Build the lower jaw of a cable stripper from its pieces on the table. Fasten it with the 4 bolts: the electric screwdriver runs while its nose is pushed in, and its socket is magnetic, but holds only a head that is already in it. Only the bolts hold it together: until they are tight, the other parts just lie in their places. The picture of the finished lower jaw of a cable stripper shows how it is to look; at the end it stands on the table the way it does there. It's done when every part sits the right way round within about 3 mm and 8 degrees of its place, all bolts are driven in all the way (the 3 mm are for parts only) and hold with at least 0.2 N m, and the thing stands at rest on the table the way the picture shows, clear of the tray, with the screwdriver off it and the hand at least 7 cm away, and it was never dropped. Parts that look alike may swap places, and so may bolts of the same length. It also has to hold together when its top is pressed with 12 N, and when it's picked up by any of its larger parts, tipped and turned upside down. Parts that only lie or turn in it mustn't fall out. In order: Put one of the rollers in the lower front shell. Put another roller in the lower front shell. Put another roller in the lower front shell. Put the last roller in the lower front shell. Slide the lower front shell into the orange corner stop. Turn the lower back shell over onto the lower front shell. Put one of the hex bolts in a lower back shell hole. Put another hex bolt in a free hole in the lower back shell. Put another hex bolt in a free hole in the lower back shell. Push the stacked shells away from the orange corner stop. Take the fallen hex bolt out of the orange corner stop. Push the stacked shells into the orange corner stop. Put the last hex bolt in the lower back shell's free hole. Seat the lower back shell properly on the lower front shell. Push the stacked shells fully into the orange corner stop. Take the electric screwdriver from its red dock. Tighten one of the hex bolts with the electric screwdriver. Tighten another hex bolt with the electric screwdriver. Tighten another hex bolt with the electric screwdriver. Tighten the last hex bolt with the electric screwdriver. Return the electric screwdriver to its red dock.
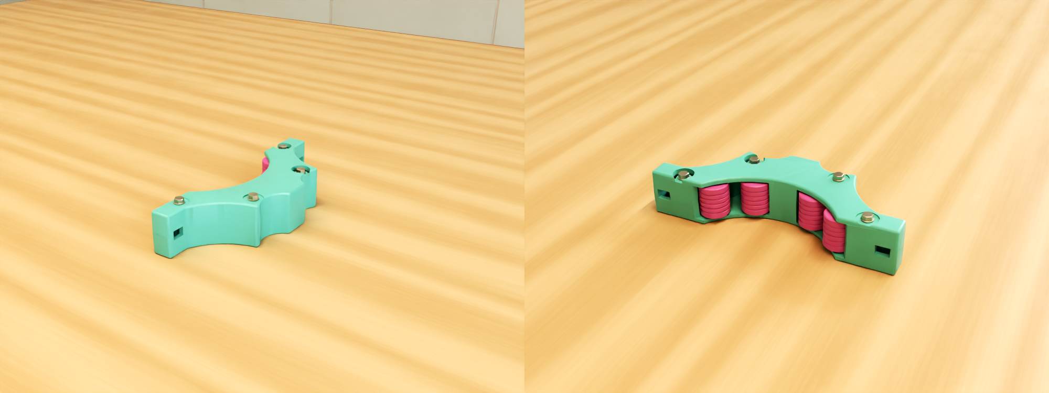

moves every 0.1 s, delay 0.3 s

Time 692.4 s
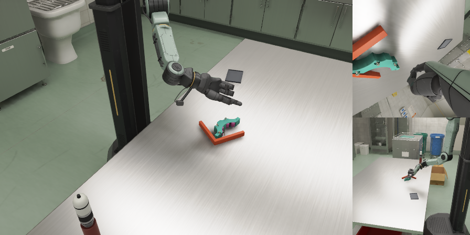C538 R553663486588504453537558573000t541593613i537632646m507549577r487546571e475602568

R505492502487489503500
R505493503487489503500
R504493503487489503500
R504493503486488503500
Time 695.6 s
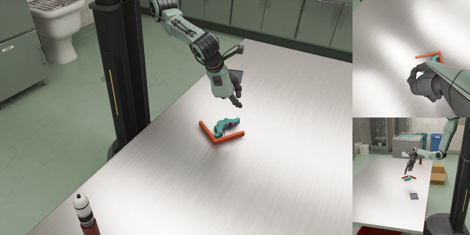C538 R553658497546552572501580440000t541593613i537632646m507549577r487546571e484600553

R493506495491485504500
R493506494492485504500
R494506494492484504500
R494505493492484504500
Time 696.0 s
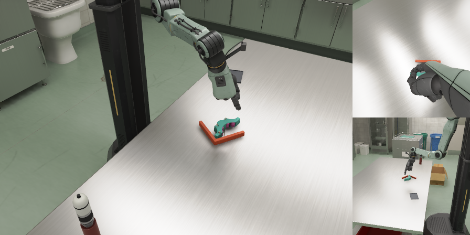C538 R549660495528563572511573432000t541593613i537632646m507549577r487546571e485599552

R493506493492484505500
R492506493492485505500
R492506493493485505500
R492506493493484505500
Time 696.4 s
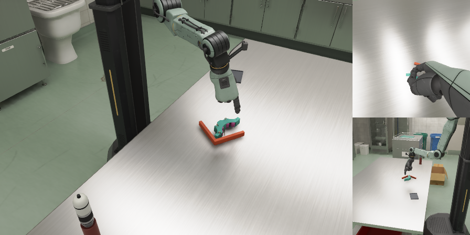C538 R545663491504574567525565428000t541593613i537632646m507549577r487546571e487598549

R492506492493484505500
R492506491494484505500
R492506490494484506500
R493505490494485506500
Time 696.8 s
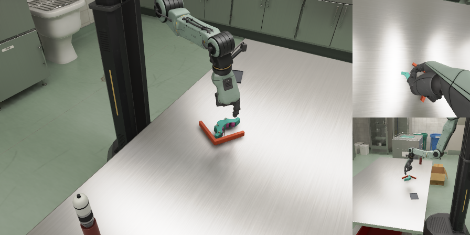C538 R540667488483580558538559429000t541593613i537632646m507549577r487546571e489598548

R494506492495487505500
R495508493496490504500
R497508496497494503500
R499506498498497501500
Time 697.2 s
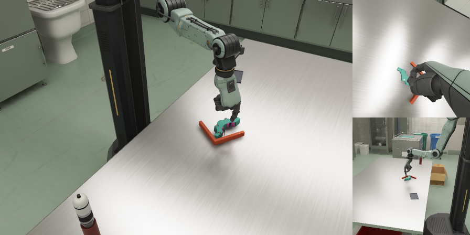C538 R536669483465582545549557434000t541593613i537632646m507549577r487546571e491597546

hold
R500501500
hold
hold
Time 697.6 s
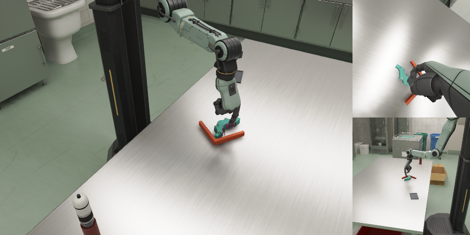C538 R535672482460582540551557436000t541593613i537632646m507549577r487546571e491597546

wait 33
R499501500
R498505501
R498509502
R497513504
R496515504
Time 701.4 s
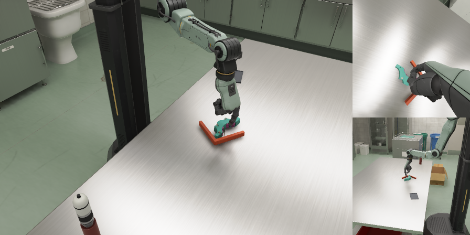C538 R535673482460582540551557436000t541593613i537632646m507549577r487546571e491597546

R496513505
R496509505
R495505506
R494502508i500501499
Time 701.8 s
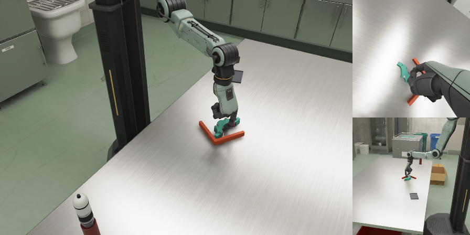C538 R533679483460582541551557436000t541593613i537632646m507549577r487546571e490597547

R493501511i500499500
R493501514
R493501515
R493501515
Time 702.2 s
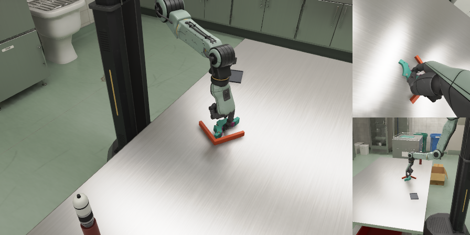C538 R531680487461583540552556435000t541593613i537634644m507549577r487546571e488599551

R493500514
R493500514
R494500514
R494500514
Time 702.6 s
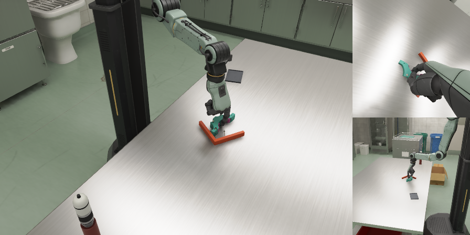C538 R528680493460583540552556435000t541593613i537633645m507549577r487546571e484600557

R493500514
R494500513
R494500512
R495498510
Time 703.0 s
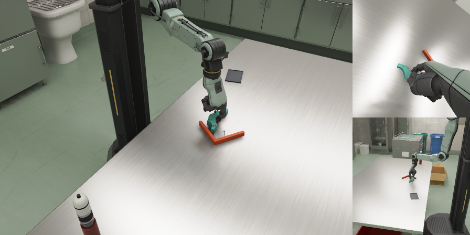C538 R525680499460583540551556435000t541593613i537633645m507549577r487546571e480602563

R499495505
R503489499
R504482495
R503478495
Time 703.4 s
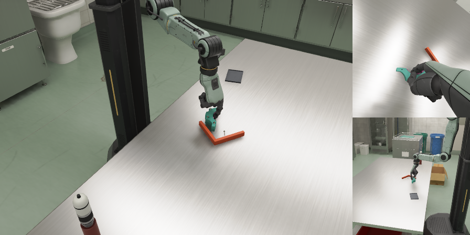C538 R523679503460582540552556435000t541593613i537633645m507549577r487546571e478602567

R503481496
R502487498
R501494499
hold
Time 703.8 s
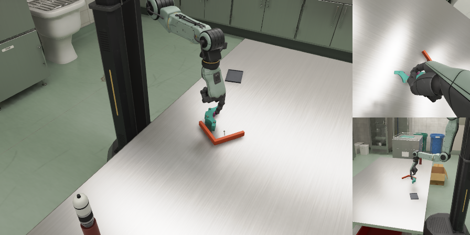C538 R525672501460583540552556435000t541593613i537632645m507549577r487546571e479602566

hold
hold
hold
hold
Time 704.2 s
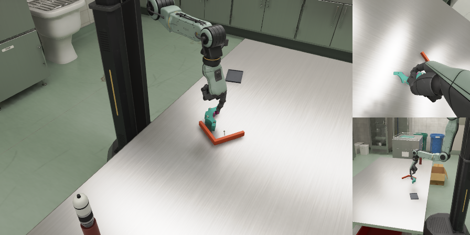C538 R525669501460582540551557436000t541593613i537632645m507549577r487546571e479602565

hold
hold
hold
hold
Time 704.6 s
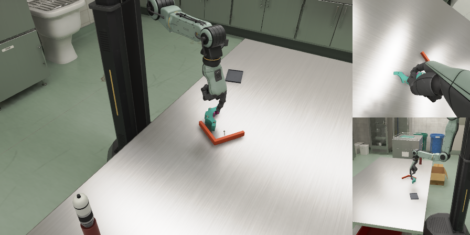C538 R525669501460582540551557436000t541593613i537632645m507549577r487546571e479602565

hold
hold
hold
hold
